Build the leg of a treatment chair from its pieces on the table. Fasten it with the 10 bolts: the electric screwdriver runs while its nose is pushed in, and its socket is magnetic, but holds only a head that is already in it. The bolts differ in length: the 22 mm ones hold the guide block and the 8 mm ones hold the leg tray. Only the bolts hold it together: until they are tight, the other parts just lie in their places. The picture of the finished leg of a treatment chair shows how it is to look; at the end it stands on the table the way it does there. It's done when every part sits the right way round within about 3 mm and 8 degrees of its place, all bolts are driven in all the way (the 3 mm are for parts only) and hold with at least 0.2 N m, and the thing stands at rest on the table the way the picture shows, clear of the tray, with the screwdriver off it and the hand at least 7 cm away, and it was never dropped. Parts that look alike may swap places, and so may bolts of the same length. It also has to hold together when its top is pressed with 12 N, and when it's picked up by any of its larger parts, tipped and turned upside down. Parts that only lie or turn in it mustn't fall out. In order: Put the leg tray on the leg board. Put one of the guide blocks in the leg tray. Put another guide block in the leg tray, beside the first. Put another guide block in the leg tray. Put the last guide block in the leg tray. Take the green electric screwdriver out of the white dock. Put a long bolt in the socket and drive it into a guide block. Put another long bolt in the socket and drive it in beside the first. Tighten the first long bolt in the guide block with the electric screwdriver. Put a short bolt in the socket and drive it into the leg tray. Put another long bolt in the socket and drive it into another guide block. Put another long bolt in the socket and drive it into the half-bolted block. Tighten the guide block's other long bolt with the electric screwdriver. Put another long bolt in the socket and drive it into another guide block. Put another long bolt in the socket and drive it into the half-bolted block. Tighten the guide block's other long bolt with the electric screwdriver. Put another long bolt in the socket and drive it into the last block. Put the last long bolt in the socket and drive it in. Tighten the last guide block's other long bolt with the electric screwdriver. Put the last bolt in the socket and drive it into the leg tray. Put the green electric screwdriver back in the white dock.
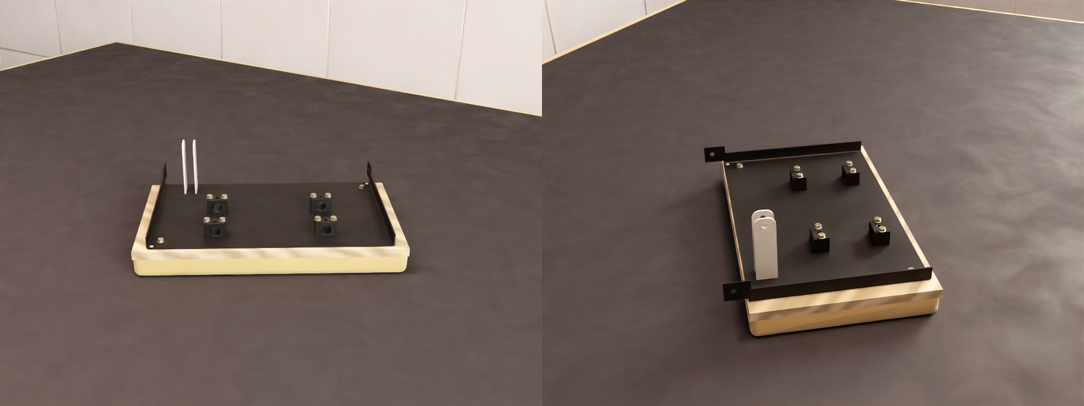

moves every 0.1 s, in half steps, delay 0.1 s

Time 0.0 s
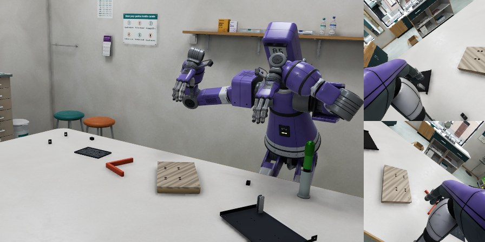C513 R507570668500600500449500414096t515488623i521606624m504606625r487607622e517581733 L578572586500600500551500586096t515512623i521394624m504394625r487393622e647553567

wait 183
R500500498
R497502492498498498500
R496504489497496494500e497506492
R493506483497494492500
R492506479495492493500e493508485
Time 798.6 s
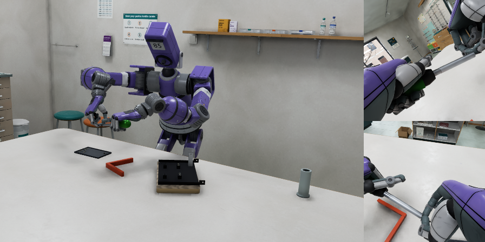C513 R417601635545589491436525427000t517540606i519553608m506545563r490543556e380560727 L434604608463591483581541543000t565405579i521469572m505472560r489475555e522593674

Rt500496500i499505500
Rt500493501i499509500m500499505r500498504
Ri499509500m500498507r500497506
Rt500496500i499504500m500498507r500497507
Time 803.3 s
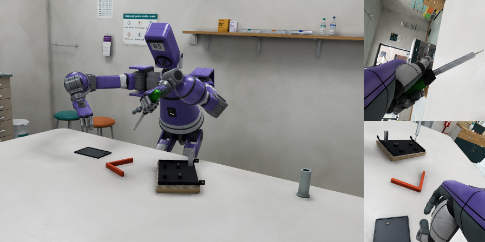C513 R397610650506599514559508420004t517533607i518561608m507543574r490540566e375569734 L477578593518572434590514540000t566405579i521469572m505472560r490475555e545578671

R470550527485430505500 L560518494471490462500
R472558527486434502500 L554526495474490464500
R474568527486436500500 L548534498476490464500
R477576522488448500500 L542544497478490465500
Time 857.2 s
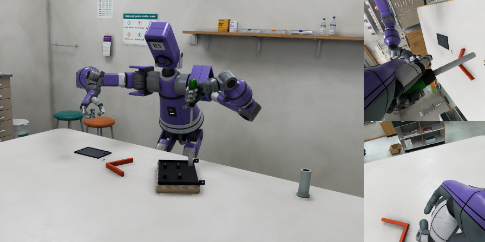C513 R410592641554578469427525436005t517532606i518561607m507543574r490540566e371562740 L507568629450534421582490444000t566405579i521469572m505472560r490475554e588587699

R516494499528476558500
R518504499527474564500
R518522499525476563500
R516530499520478557500
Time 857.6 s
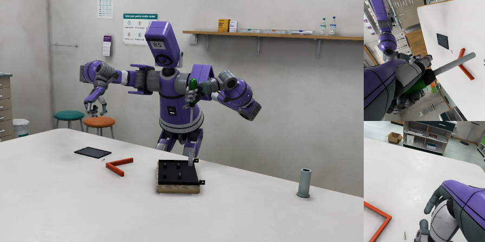C513 R412593642520598492432508427005t517532606i518561607m507543574r490540566e380554729 L507568629450534421582490444000t566405579i521469572m505472560r490475554e589587699

R513534502513484542500e533486468
R508528501506490525500
R502518500 L500498502
hold
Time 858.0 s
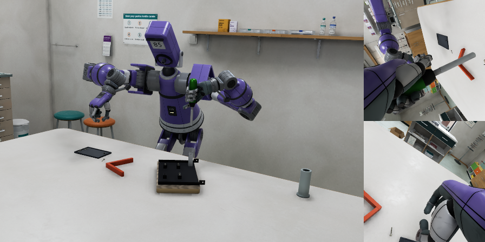C513 R413599642499600500437500422005t517532606i518561607m507543574r490540566e385552724 L507568629450534421582490444000t566405579i521469572m505472560r490475554e589586699

R500502500500500500500
hold
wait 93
R497502494500506500500
R493504485500514500500t500501500i500499500
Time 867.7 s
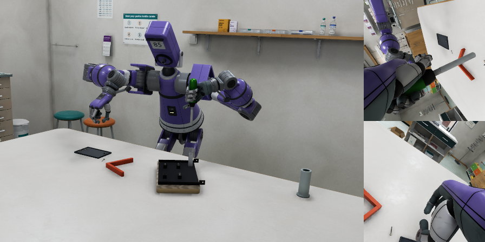C513 R413600642499600500437500422005t517532606i518561607m507543574r490540566e385552724 L507568629450534421582490444000t566405579i521469572m505472560r490475554e589586699

R486510464498530502500t500502499i500498499m500500499r500500499
R478514445497544505500m500500497r500500497
R479524439497558505500t500500501i500500501m499500500r500500501
R484530442497564505500t500499501i500501501r500500501
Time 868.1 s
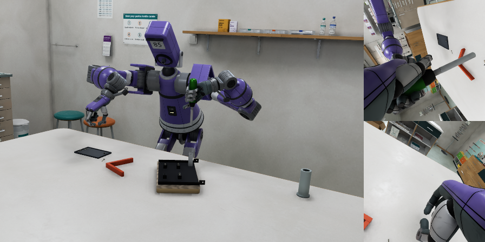C513 R409603632498600499417498444003t518534606i518560607m506543572r490540564e396555714 L507568629450534421582490444000t566405579i521469572m505472560r490475554e589586699

R496540462497568507500m500500502
R510546488497568509500e603528452
R523554514497566509500
R534562535497564509500
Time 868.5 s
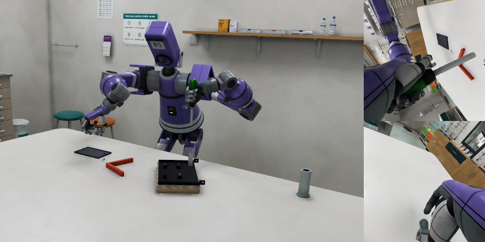C513 R410612628494600500401494488004t518533607i518561608m506543574r490540566e416561704 L507568629450534421582490444000t566405579i521469572m505472560r490475554e589587699

R536572547499556506500
R533574549501544506500
R525574542501532504500
R517566530500518502500
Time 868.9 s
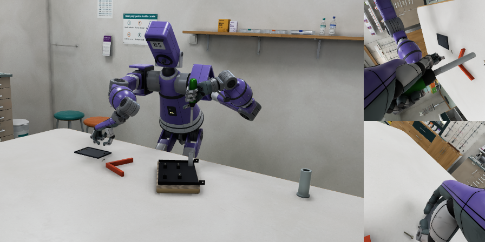C513 R417627638490599502403490522004t517533607i518561608m506543574r490540566e423571702 L507568629450534421582490444000t566405579i521469572m505472560r490475554e589587699

R509550517
R506530509
R503512504
hold
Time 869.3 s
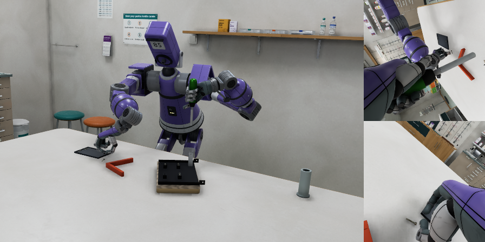C513 R418634640490599503404489525004t517533607i518561608m506543574r490540566e423575703 L507568629450534421582490444000t566405579i521469572m505472560r490475554e589587699

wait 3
R500500500500502500500
hold
R500500500
hold
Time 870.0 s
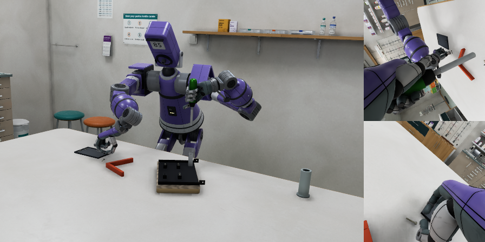C513 R418634640490599503404490525004t517533607i518561608m506543574r490540566e424575702 L507568629450534421582490444000t566405579i521469572m505472560r490475554e589587699

hold
R500500500
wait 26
R499508496
R496520490
R496530487
R496534489
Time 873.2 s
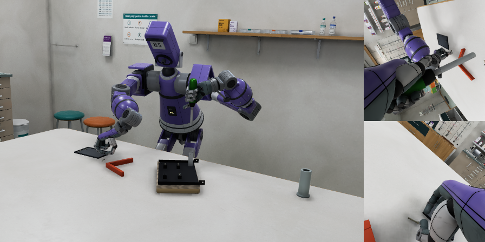C513 R418637639490599503404490525004t517533607i518561608m506543574r490540566e428578702 L507568629450534421582490444000t566405579i521469572m505472560r490475554e589587699

R497528492
R498522498
R500514498
R502510500
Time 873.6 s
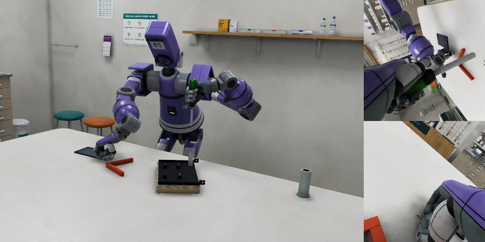C513 R417642638490599503404490525004t517533607i518561608m506543574r490540566e432580702 L507568629450534421582490444000t566405579i521469572m505472560r490475554e589587699

R500508500
R500508500
hold
hold
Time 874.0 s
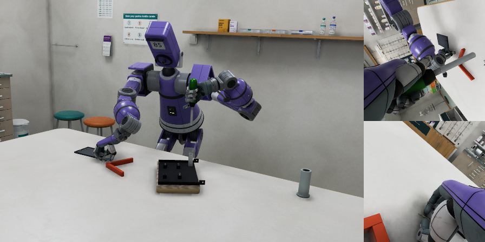C513 R417642637490599503404490525003t517534605i518561608m506543574r490540566e433581702 L507568629450534421582490444000t566405579i521469572m505472560r490475554e589587699

Rt501498502
hold
hold
Rt502497503
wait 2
Rt501499501i500499499
R498506502t501502500i500497499m500500499r500500499
Rt501505499i501495498m500500497r500500497
Rt501505499i501495498m500500497
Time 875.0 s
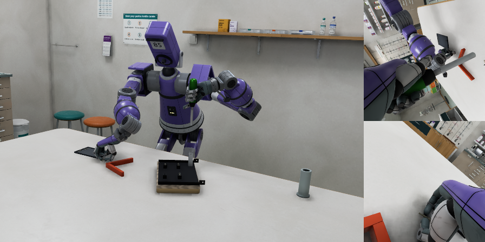C513 R418642637490599502404490525000t517536605i519558607m506543573r490540564e433581702 L508568629450534421582490444000t566405579i521469572m505472560r490475554e589587699

Ri501496498m500500497r500500497
Rt500503499i500497499m500500497r500500497
Rt500502500m500500497
Rt500494503i499503503m500500505r500500505
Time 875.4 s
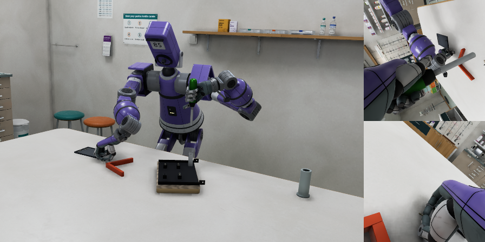C513 R417643638490599503404490525000t518540603i519554605m507543569r490540561e433581702 L507568629450534421582490444000t566405579i521469572m505472560r490475554e589587699

R500502500t500497502i500501501m500500505r500500505
Rt500500501i500498500m500500502r500500502
Rt500502500m500500497r500500497
Ri500497499
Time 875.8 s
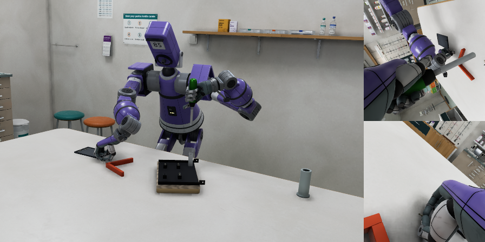C513 R417643638490599503404489525000t518540604i519554606m507543572r490540565e433581702 L507568629450534421582490444000t566405579i521469572m505472560r490475554e589587699

Rt500501501i500498500m500500497r500500497
Rm500500497r500501497
hold
Rm500501498r500501499
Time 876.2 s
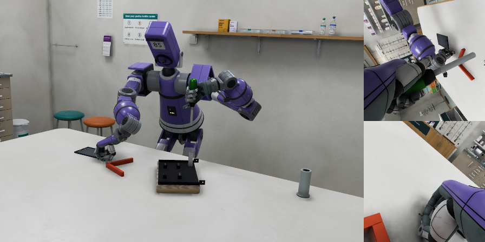C513 R417643637490599503404489525000t518540604i519554607m507543567r490541560e433581702 L507568629450534421582490444000t566405579i521469572m505472560r490475554e589587699

Rt500501500
Ri500498499
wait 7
R500502500r500500499
R500498500i500498500m500500499
R500494500r500501499
R498490500i500499500
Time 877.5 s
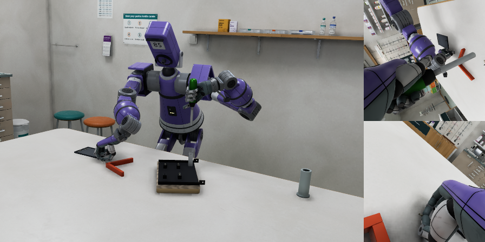C513 R417642637490599503404489525000t518540605i519553607m507544566r490541559e433581702 L507568629450534421582490444000t566405579i521469572m505472560r490475554e589587699

R500486500
R500486500m500500501r500500501
Rr500499501
hold
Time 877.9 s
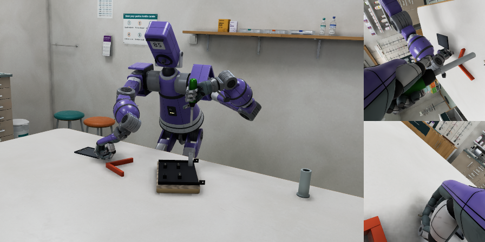C513 R417640637490599503404489525000t518540605i519553607m507544566r490542559e431579702 L507568629450534421582490444000t566405579i521469572m505472560r490475554e589587699

Rm500500501
Rr500500501
hold
hold
Rm500500501
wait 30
R502494500500498500500 L499500494507498503500
R502486502500496500500e486484500 L498500486514494510500
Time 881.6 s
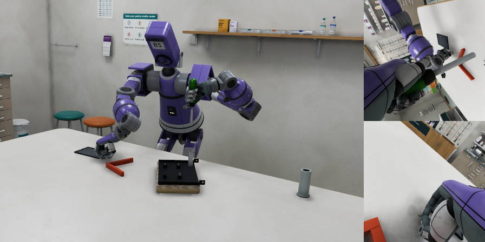C513 R417640637490599503404490525000t518540605i519553607m507544568r490542560e431579702 L507568629450534421582490444000t566405579i521469572m505472560r490475554e588587699

R504476499502488498500 L493502473526488520500
R504470501503478495500t501501500 L491504459536482530500
R509466503503468493500 L484514452545476539500
R511462504503460493500 L478522453548474545500
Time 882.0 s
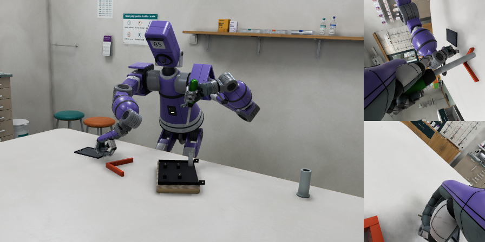C513 R419635637491600503401491514000t518540605i519553607m507544568r490542560e422574703 L506569622451542424587515452000t566405579i521469572m505472560r490475554e584590696

R513464504505454493500 L473536462547474547500
R515466504507448493500 L470548469543474549500
R516472501509446492500e452468516 L466566477539474550500e488556522
R517476503509446494500 L460580489535474551500
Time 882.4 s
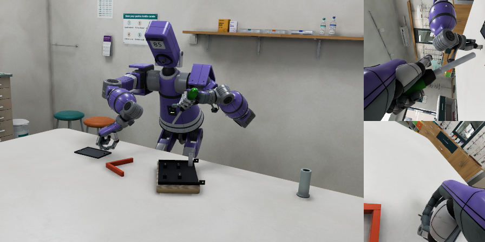C513 R422628638495600504402496480000t518540605i519553607m507544568r490542560e410568706 L500578615449549430581555480000t566405579i521469572m505472560r490475554e580600697

R519480503509446494500 L455590500530478546500
R519482503509446494500 L455590508522482537500
R519484503509444494500i500499500 L459586511517488526500
R519486503510446496500e472482515 L467570510509492515500e470550525
